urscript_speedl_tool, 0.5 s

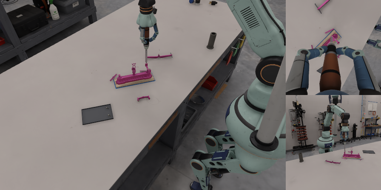R 18 602 957, 3 100 -1, 54 -3 -84, 22, tips 0 -26 145, 14 7 142, -14 7 142. Base. Camera 836, 0 73 69, 100 1 0

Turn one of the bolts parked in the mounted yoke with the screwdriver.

speedl(in_tool([0.001, 0.000, 0.007, 0.00, 0.00, 0.00]), a=5)
rq_move(242)
set_thumb([0.000, 0.000, 0.002])
set_index([0.000, 0.000, 0.000])
set_middle([0.000, 0.000, 0.000])
set_base([0.000, 0.000, 0.000])
